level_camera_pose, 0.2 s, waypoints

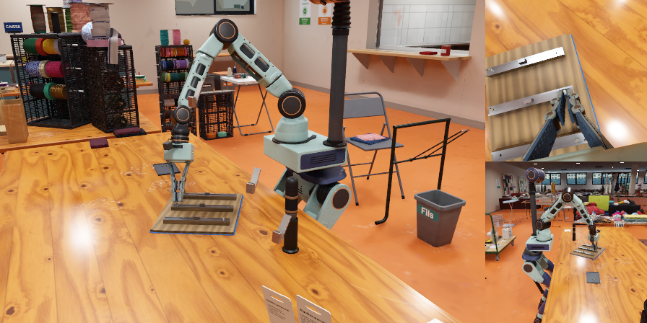R -233 568 1357, -4 92 -40, -100 0 9, 6. Base. Camera 620, -1 31 95, 100 2 0
R442642589496592460400500509006 B500500500

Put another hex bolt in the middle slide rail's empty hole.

R442643589496592461400499509005
